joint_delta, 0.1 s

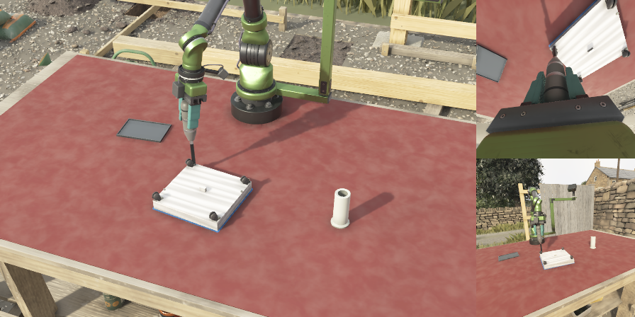R joints -3 7 -10 111 -21 65 15, 375 -57 183, 11 -8 -99, 61 79 1, 39. Camera 1655 613 1116, -74 -31 -60, -37 93 -2

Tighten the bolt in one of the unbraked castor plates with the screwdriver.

R500504500506504488504490
